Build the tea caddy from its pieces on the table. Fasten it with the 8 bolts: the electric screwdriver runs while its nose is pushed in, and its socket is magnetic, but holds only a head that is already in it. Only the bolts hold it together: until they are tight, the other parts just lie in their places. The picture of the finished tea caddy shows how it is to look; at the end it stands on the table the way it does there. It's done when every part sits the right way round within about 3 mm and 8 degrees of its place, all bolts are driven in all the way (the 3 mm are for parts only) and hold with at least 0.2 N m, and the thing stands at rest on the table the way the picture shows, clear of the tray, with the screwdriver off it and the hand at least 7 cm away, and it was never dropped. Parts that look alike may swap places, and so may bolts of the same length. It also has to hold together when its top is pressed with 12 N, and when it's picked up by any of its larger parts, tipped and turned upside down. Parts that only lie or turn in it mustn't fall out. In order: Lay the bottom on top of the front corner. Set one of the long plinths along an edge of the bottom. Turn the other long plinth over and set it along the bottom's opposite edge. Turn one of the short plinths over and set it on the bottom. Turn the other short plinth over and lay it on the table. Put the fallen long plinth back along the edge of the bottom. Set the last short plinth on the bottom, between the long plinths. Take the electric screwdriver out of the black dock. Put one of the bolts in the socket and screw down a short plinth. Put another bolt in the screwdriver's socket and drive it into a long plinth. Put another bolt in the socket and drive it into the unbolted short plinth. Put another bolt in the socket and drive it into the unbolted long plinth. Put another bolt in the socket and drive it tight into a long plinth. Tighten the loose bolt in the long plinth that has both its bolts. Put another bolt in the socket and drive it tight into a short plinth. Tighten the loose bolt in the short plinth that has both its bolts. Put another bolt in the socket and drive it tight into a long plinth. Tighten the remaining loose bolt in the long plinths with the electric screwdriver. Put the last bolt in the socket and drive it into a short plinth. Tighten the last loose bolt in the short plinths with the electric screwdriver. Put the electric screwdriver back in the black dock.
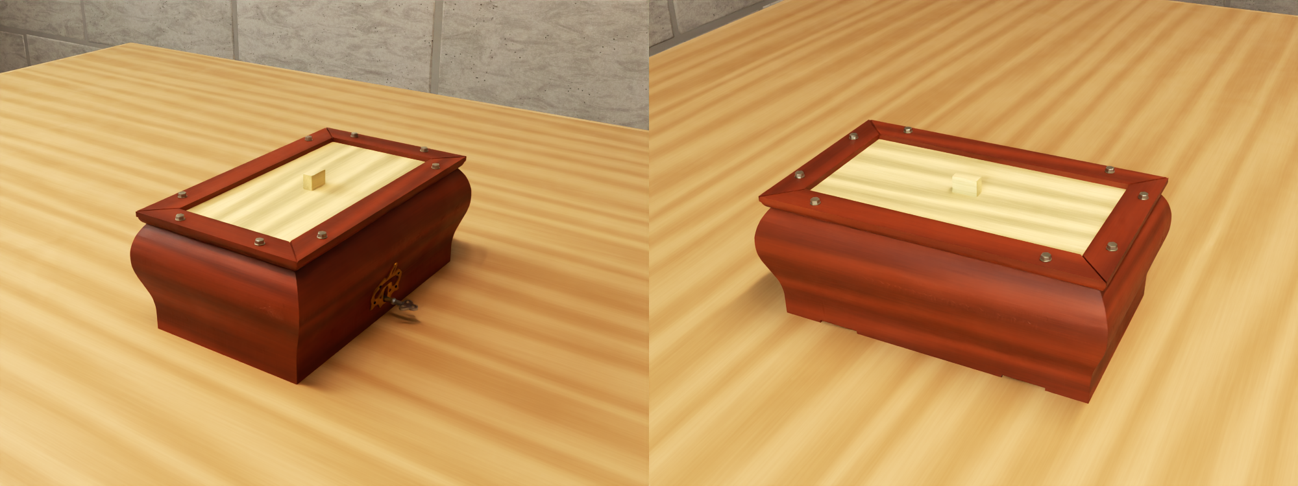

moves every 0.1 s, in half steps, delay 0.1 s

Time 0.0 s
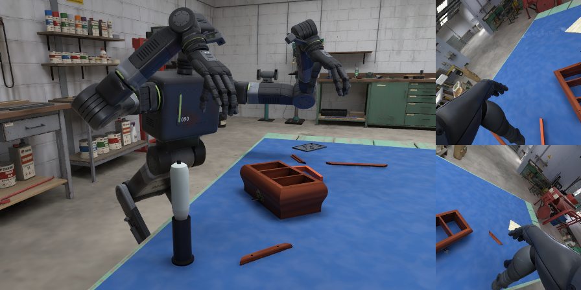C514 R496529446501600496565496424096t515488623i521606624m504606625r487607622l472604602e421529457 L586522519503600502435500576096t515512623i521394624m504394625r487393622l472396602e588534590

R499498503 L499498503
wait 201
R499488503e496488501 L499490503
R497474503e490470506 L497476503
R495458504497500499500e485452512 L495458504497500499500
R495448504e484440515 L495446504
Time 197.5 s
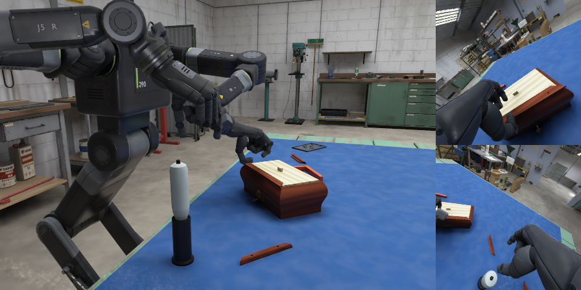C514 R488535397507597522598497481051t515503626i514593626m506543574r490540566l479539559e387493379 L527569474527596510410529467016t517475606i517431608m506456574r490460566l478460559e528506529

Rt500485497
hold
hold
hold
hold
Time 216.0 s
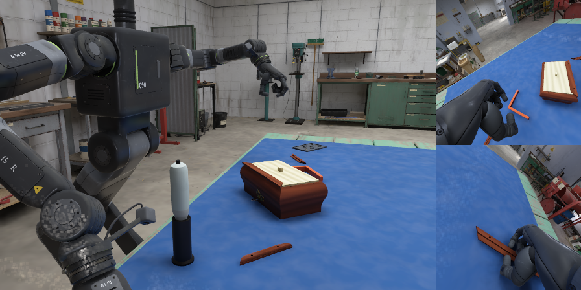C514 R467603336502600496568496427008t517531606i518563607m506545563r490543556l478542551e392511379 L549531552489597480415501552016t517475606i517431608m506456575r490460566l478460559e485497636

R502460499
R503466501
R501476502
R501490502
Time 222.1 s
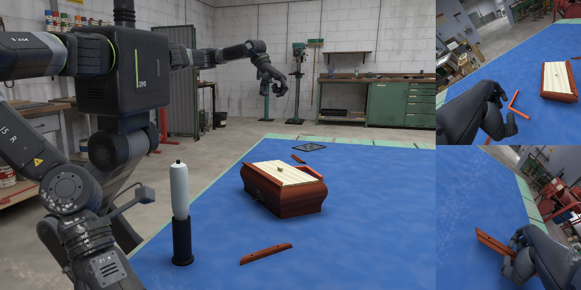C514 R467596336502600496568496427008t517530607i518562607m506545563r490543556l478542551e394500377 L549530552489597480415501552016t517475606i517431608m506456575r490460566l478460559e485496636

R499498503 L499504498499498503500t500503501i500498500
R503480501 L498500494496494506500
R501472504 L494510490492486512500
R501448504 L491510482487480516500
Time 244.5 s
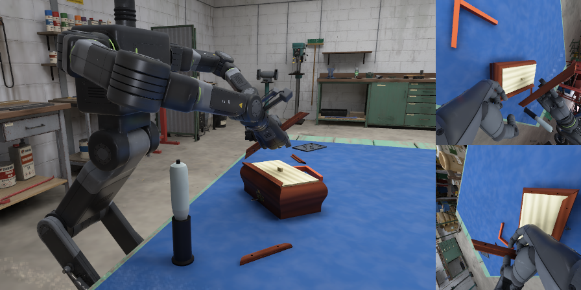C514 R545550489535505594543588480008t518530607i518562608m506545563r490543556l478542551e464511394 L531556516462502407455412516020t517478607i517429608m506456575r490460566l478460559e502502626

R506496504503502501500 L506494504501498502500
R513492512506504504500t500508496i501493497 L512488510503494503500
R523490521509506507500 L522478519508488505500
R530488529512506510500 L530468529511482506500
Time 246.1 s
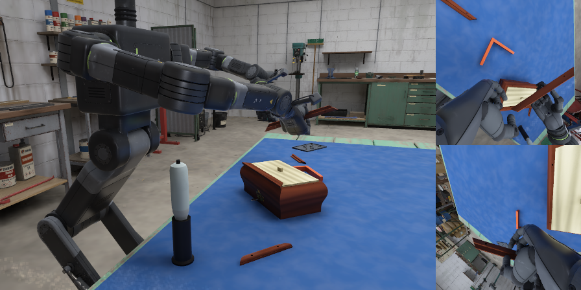C514 R570542509550489586520598501008t517530607i518562607m506545563r490543556l478542551e482515416 L547543531486516402465407489020t517478607i517429608m506456575r490460566l478460559e493496632

hold
hold
hold
hold
hold
hold
L497496499
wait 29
Rt499508496
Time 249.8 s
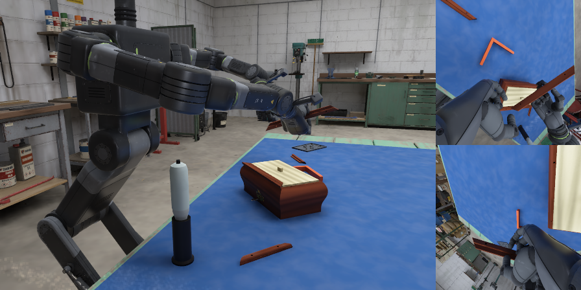C514 R570542509550489586520598501008t517530607i518562607m506545563r490543556l478542551e482515416 L547543531486516402465407490020t517478607i517429608m506456575r490460566l478460559e493496632

hold
Rt500508496
hold
hold
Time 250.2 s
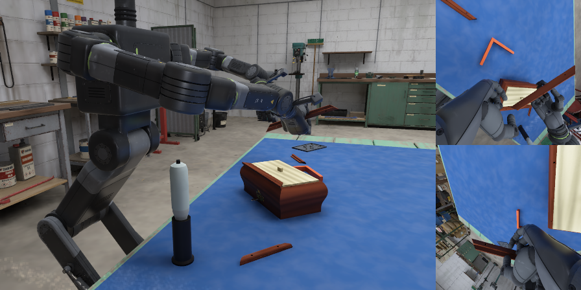C514 R570542509550489586520598501008t517530607i518562607m506545563r490543556l478542551e482515416 L547543531486516402465407490020t517478607i517429608m506456575r490460566l478460559e493496632

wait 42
L500498496
L507500491
L516500485
L527500477503500501500
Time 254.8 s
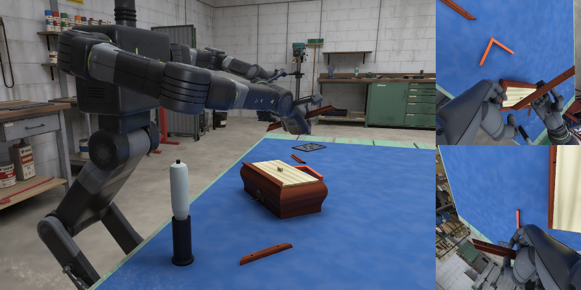C514 R570542509550489586520598501008t517530607i518562607m506545563r490543556l478542551e482515416 L548543530486516402464407490020t517478607i517429608m506456575r490460566l478460559e495496631

L537500469
L545500461503502501500
L550498457503502501500e557488454
L549498454503500501500
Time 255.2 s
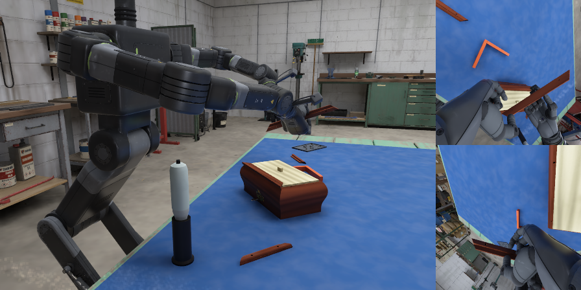C514 R570542509550489586520598501008t517530607i518562607m506545563r490543556l478542551e482515416 L557544523485518403465407489020t517478607i517429608m506456575r490460566l478460559e505495624

L545500455503500501500
L537502456503500501500
L529500459
L515500462
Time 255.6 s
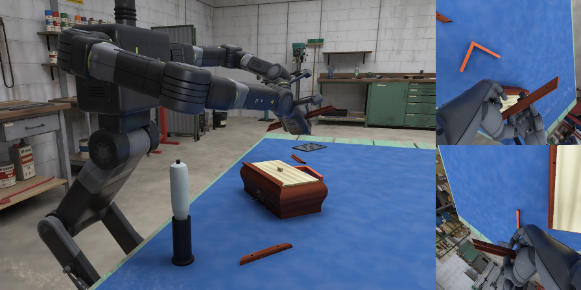C514 R570543509550489586520598501008t517530607i518562607m506545563r490543556l478542551e482515416 L566544514484519403466407487020t517478607i517429608m506456575r490460566l478460559e515494614

L502500467
L496498474
Ri501494497 L495498481
L496498489
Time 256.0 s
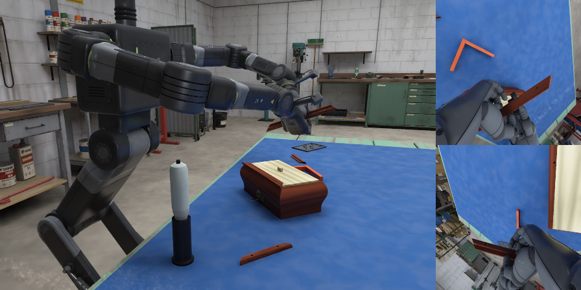C514 R570542509550489586520598501008t517530607i518562607m506545563r490543556l478542551e482515416 L567545508484519403466407487020t517478607i517429608m506456575r490460566l478460559e518493611

L493498494
hold
Ri501493497
L497498499
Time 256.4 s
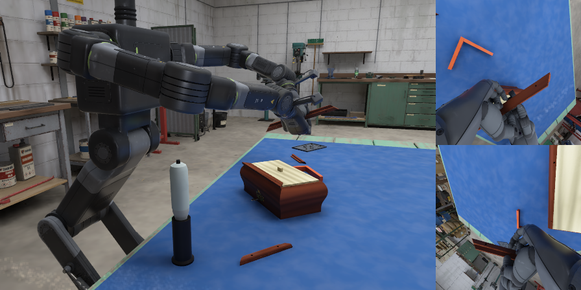C514 R570542509550489586520598501008t517531607i518562608m506545563r490543556l478542551e482515416 L567545507485519403466407487020t517478607i517429608m506456575r490460566l478460559e518493610

Lt500495500i500504500
Li500505500
Li501505500
Lt500498500i501505500
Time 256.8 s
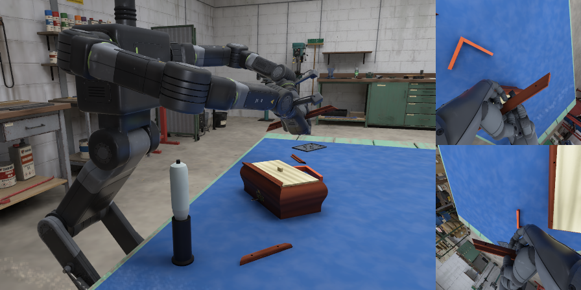C514 R570542509550489586520598501008t517531607i518562608m506545563r490543556l478542551e482515416 L567545507485519403466407487014t517473607i517433608m506456575r490460566l478460559e518493610

Li501505500
Lt500498500i500505500
Lt500497499i500500499
Lt500496499
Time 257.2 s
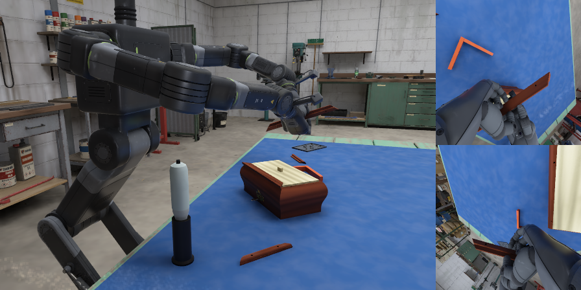C514 R570542509550489586520598501008t517531607i518562608m506545563r490543556l478542551e482515416 L567545507485519403466407487010t517471607i518437609m506456575r490460566l478460559e518493610

Lt500500499i500503499m500500499
Lt501498499i501507498m500500497r500500497l500500498
hold
Lt500497499i501506498m500500497r500500497l501500497
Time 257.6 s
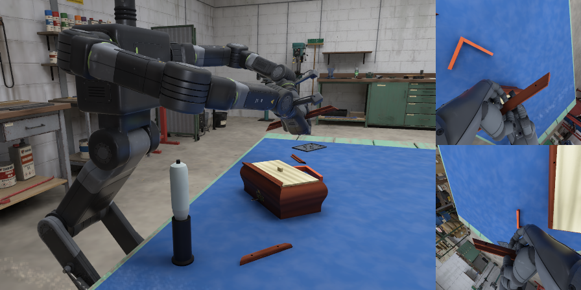C514 R570542509550489586520598501008t517531607i518562608m506545563r490543556l478542551e482515416 L567545507485519403466407487008t518471606i518438608m506456572r490460564l478460558e518493610

Lm500500497r500500497
Lm500500497r500500497l501499498
Lm500500497r500500497l500500498
Lt500497498m500500497r500500497l500500498
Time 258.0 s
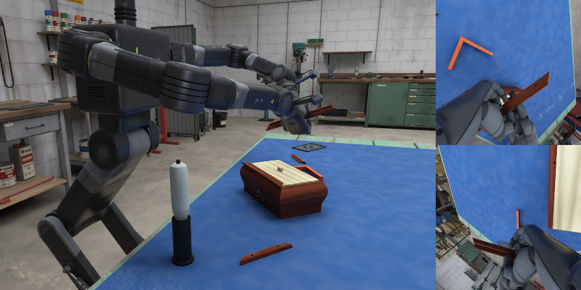C514 R570542509550489586520598501008t517531607i518562608m506545563r490543556l478542551e482515416 L567545507485519403466407487008t518470607i518438608m506456569r490460561l479460555e518493610

Lm500500497l500500498
Lm500500497r500499498l500499498
hold
Lm500499498l500499499
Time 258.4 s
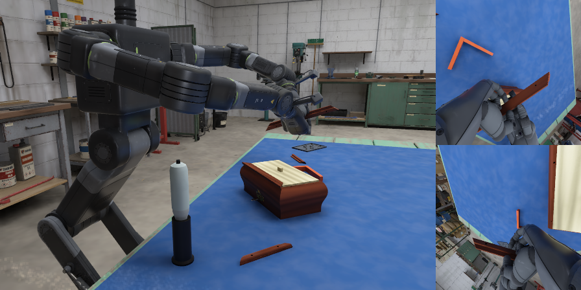C514 R570542509550489586520598501008t517531607i518562608m506545563r490543556l478542551e482515416 L567545507485519403466407487007t518469606i518438608m506456564r490459558l479459552e518493610

Lr499499499l500499499
hold
Lr500499499
Lr500499499
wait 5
Lt500498499
hold
hold
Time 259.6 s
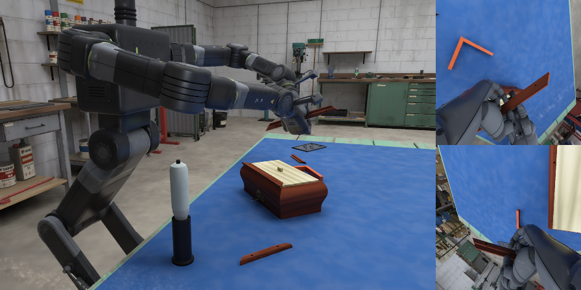C514 R570542509550489586520598501008t517531607i518562608m506545563r490543556l478542551e482515416 L567545507485519403466407487008t518469607i518438608m506455564r490458556l478458552e518493610

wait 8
Li501506497
hold
hold
hold
hold
Rt500506497i501495497
Rt500502499i500498499
Rt500499500i500501500
Rt500498500i500502500
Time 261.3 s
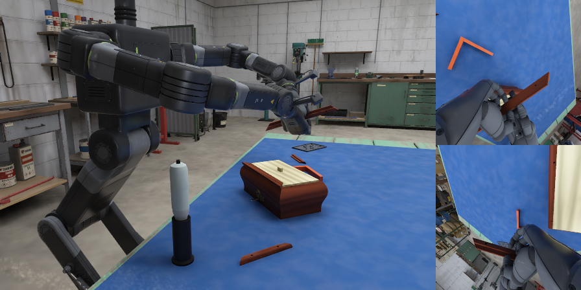C514 R570542509550489586520598501008t517530607i518562608m506545563r490543556l478542551e482515416 L567545507485519403466407487008t518470607i518438608m506455564r490458556l478458552e518493610

Rt500497500i500503500 Lt499498498
Rt499495500i499505500m500499503r500499502l500499501
Rt500493500i499507500m500499506r500497503l501497503
Rt500495500m500500506r500498506l500499504
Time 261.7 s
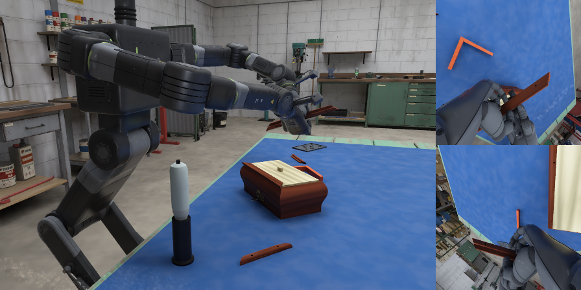C514 R570543509550489586520598501015t517526607i517567608m506545565r490542557l478541551e482515416 L567545507485519403466407487008t517469606i518438608m506455564r490458556l478458552e518493610

Rm500500506r500499504l500499503 Lt500498499
Rm500499505l500501504
Rm500499504r500500502l501499504
R497498497l501499504
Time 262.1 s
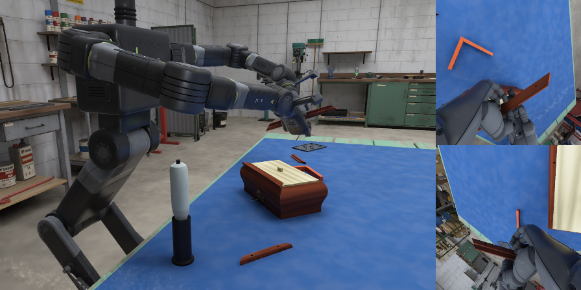C514 R570543509550489586520598501020t517522607i517571608m506544572r490540562l478540556e482515416 L567545507485519403466407487008t517470607i518438608m506455564r490458556l478458552e518493610

R495498493m500500501r500500502
R492500486r500500502
R489502476r500500502
R483504461r500500502
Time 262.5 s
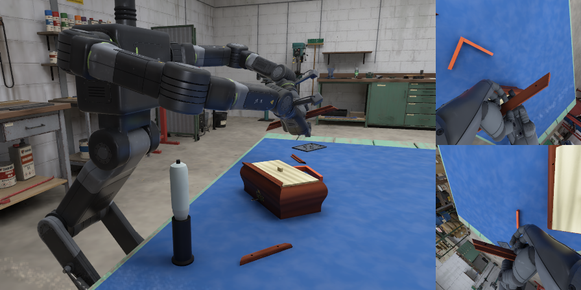C514 R569543507550489586520598501020t517522607i517571608m506543574r490540564l479539559e480515414 L567545507485519403466407487008t517470607i518438608m506455564r490458556l478458552e518493610

R480504452
R477506445
R476508447
R482506458
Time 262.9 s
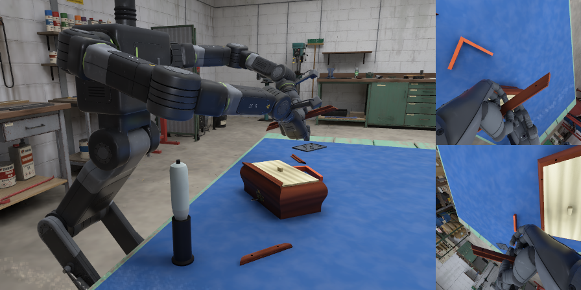C514 R566545497550489586520598501020t517522607i517571608m506543574r490540566l479539560e474518407 L567545507485519403466407487008t517470607i518438608m506455564r490458556l478458552e518493610

R487500473
R493500488
hold
hold
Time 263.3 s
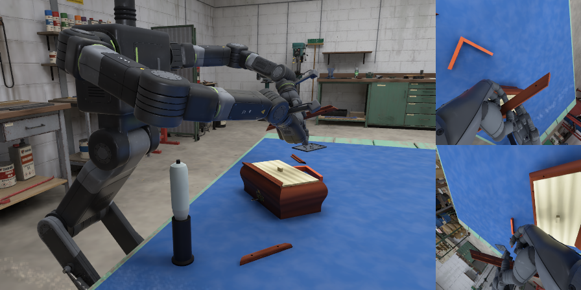C514 R564546492550489586520598501020t517522607i517571608m506543574r490540566l479539560e471519404 L567545507485519403466407487008t517470607i518438608m506455564r490458556l478458552e518493610

hold
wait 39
Lt499498498
hold
hold
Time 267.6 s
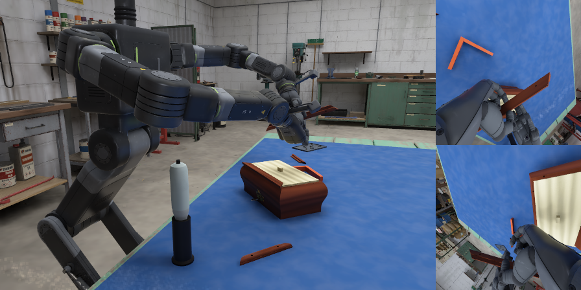C514 R564545492550489586520598501020t517522607i517571608m506543574r490540566l479539560e472519405 L567545507485519403466407487008t517469606i518438608m506455564r490458556l478458552e518493610

hold
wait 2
Lt500498499
hold
hold
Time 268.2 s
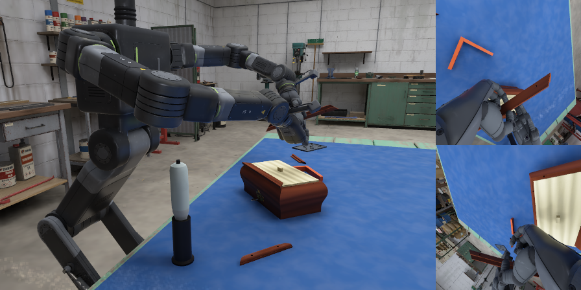C514 R564545492550489586520598501020t517522607i517571608m506543574r490540566l479539560e472519405 L567545507485519403466407487008t517469607i518438608m506455564r490458556l478458552e518493610

hold
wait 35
R494496496497500499500
R491494488494500496500
R481490473488500492500
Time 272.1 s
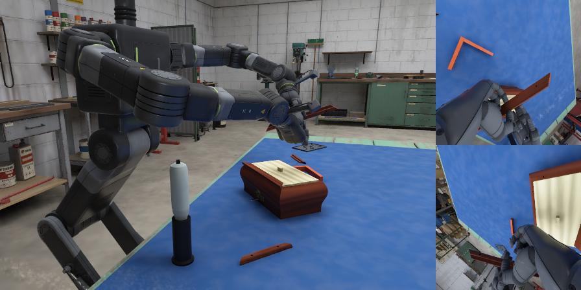C514 R563545492550490586521598499020t517522607i517571608m506543574r490540566l479539560e471518404 L567545507485519403466407487008t517470607i518438608m506455564r490458556l478458552e518493610

R469484458480500488500e479456461
R456478446475500484500 Le503492497
R449478440472500483500
R444480438469500482500
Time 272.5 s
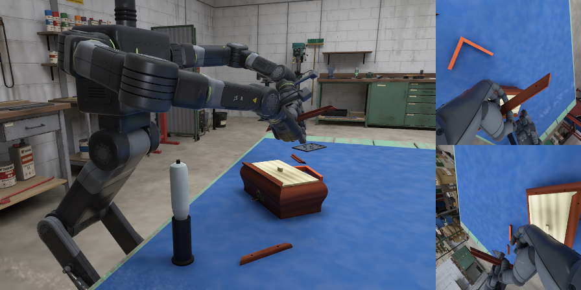C514 R556543482550499587531594483020t517522607i517571608m506543574r490540566l479539560e465509394 L567545507485519403466407487008t517470607i518438608m506455564r490458556l478458552e518492610

R447476439469500480500
R449478438469500482500
R453480439469498482500e439492463
R454482441469494482500
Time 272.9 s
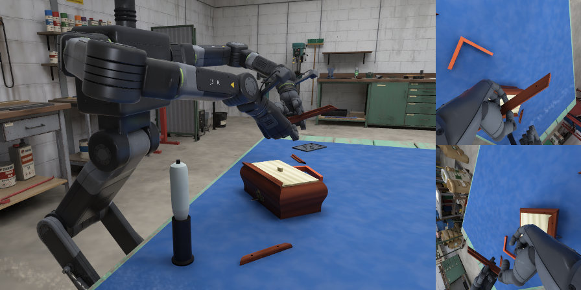C514 R545540469550512586543583464020t517522607i517571608m506543574r490540566l479539560e452506385 L567545507485519403466407487008t517470607i518438608m506455564r490458556l478458552e518492610

R456484446469492482500
R454484447469490482500
R454484447468490484500 Li501505498
R456484446468490484500
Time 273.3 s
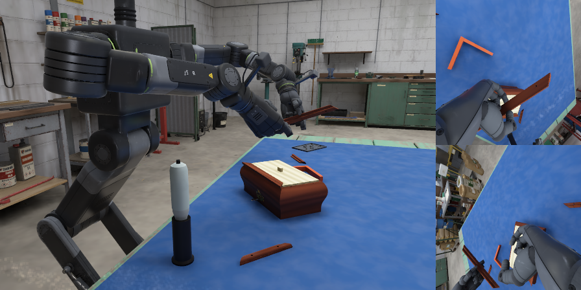C514 R536538458547525585555567450020t517522607i517571608m506543574r490540566l479539560e440502379 L567545507485519403466407487008t517470607i518438608m506455564r490458556l478458552e518492610

R456486446470488484500e437474481
R457488448470488484500 Le500502500
R457488448470488484500
R457490448469486486500
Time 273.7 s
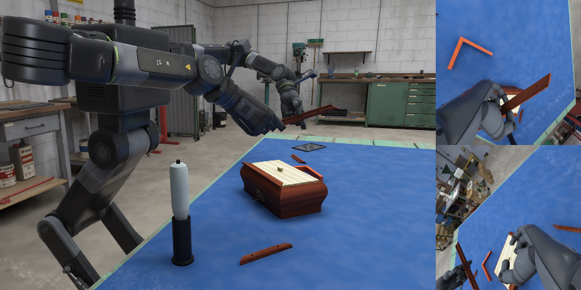C514 R527537447544538582566548442020t517522607i517571608m506543574r490540566l479539560e427498376 L567545507485519403466407487008t517469607i518438608m506455564r490458556l478458552e518493610

R459488449468484489500
R461492453469484491500
R463496454469484492500e448482499
R463494454469482492500 Le500500500
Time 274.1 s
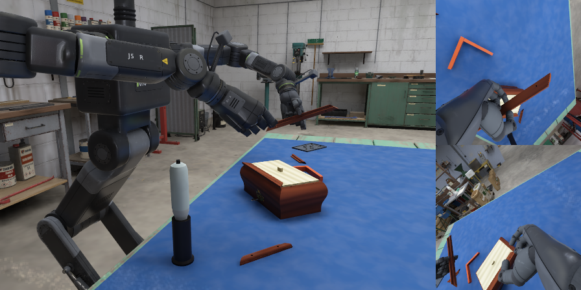C514 R519536436539552576575530441020t517522607i517571608m506543574r490540566l479539560e415495375 L566545507485519403466407487008t517469607i518438608m506455564r490458556l478458552e518492610

R464492456467482493500e451488500
R460498457468482495500
R462486457467482493500
R459496454468480495500
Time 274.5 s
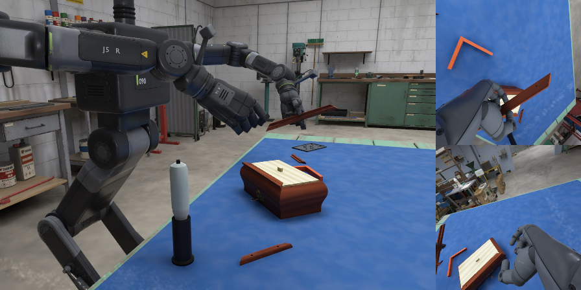C514 R511536426532567567583514446020t517522607i517571608m506543574r490540566l479539560e405493375 L567545507485519403466407487008t517469607i518438608m506455563r490458556l478458552e518492610

R461494455468480495500
R461496455470480499500
R459498456469480503500
R461498453469480503500
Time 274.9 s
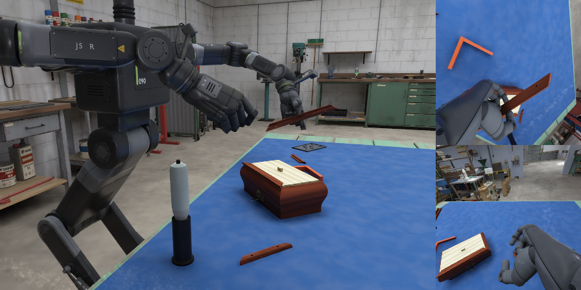C514 R503536416525580555590502456020t517522607i517571608m506543574r490540566l479539560e396494376 L566545507485519403466407487008t517469607i518438608m506455563r490458556l478458552e518492610

R462500452468480506500
R462502452468482506500e474510506
R465500453468482506500 Lt501498498
R464500456470482505500
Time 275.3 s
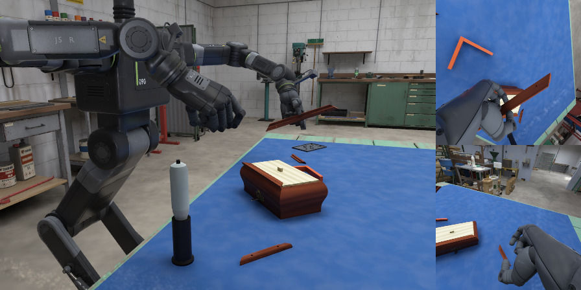C514 R495537405515591538595497468020t517522607i517571608m506543574r490540566l479539560e390495378 L566545507485519403466407487008t517470607i518438608m506455564r490458556l478458552e518493610

R465496458472482504500
R468498467478484504500
R478500481484490504500 Lt499498499
R488500490491494504500
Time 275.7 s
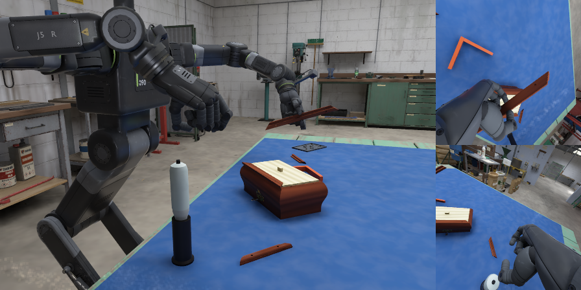C514 R489537397509596525598496479020t517522607i517571608m506543574r490540566l479539560e386495379 L566545507485519403466407487008t518469606i518438608m506455563r490458556l478458552e518493610

hold
hold
hold
hold
hold
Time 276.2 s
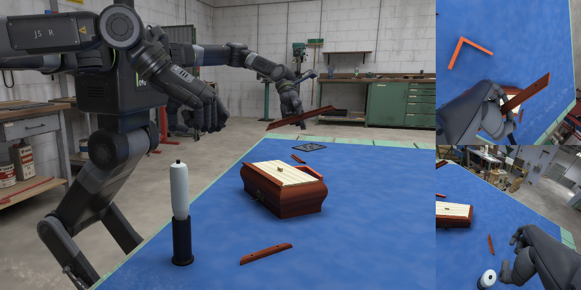C514 R488537396508597523598496481020t517522607i517571608m506543574r490540566l479539560e386495379 L566545507485519403466407487008t518469607i518438608m506455564r490458556l478458552e518493610

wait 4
L500498500
L499496498506500500500
L500492494513502499500
L498486490521504498500
L499482485529506497500
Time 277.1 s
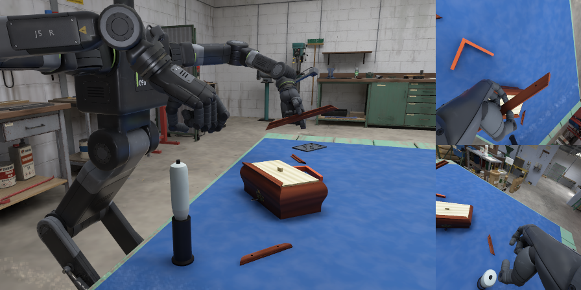C514 R488537396508597523598496481020t517522607i517571608m506543574r490540566l479539560e386495379 L566544506483527405465408480008t517469607i518438608m506455563r490458556l478458552e520489608

L498480484533506496500
L497480482535506495500
L495486482534508493500
L495492482533510492500
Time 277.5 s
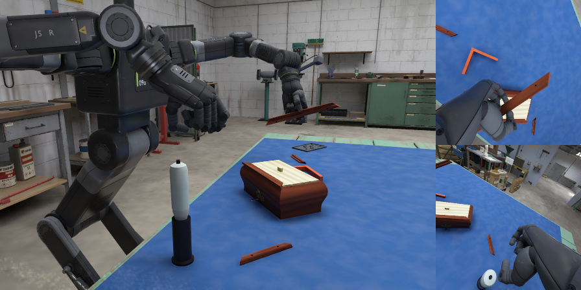C514 R488537396508597523598496481020t517522607i517571608m506543574r490540566l479539560e386495379 L566540502480549415461417461008t517469607i518438608m506455563r490458556l478458552e524481599

L497500482532512490500e518460442
L498504484532514488500
L495508482532514488500
L495512482530516489500
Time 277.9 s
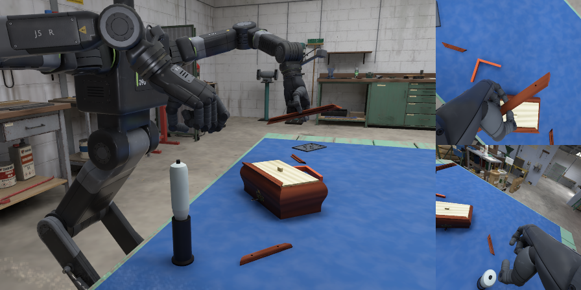C514 R488537396508597523598496481020t517522607i517571608m506543574r490540566l479539560e386495379 L565542498478568430451431447008t517469607i518438608m506455563r490458556l478458552e527474587

L495516481527518487500
L497522482527518487500
L495526482527520487500
L495530482525522488500
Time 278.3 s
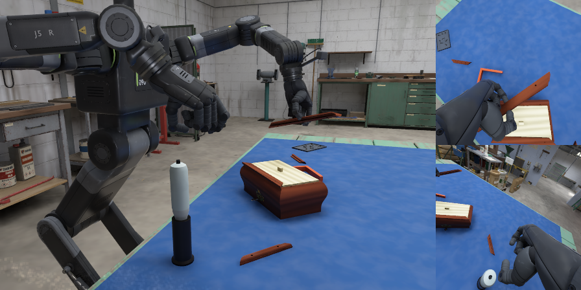C514 R488537396508597523598496481020t517522607i517571608m506543574r490540566l479539560e386495379 L564546493476583449438447443008t517469607i518438608m506455563r490458556l478458552e530471575

L495532482524524489500e505494440
L494536483524524489500
L494538483524524489500
L493544481522526491500
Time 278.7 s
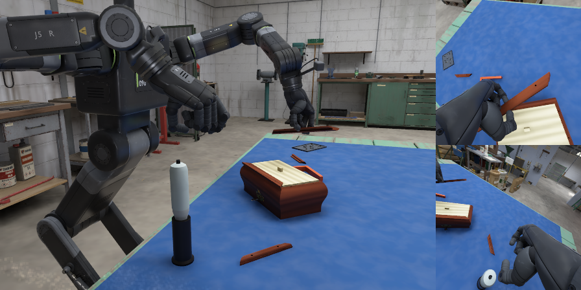C514 R488537396508597523598496481020t517522607i517571608m506543574r490540566l479539560e386496379 L563554489476592468425461446008t517469607i518438608m506455563r490458556l478458552e531471562

L495552482523528493500e510538449
L496558484522528496500
L499560485520528497500
L501560485518528497500
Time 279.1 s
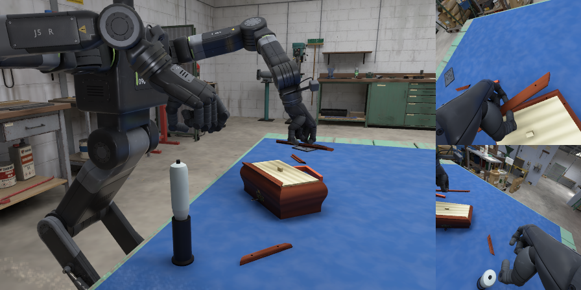C514 R488537396508597523598496481020t517522607i517571608m506543574r490540566l479539560e386495379 L562566485474596488414472457008t517469607i518438608m506455563r490458556l478458552e532479552

L499544487514522497500
L500528494509514496500e501528480
L499512498i501506497
hold
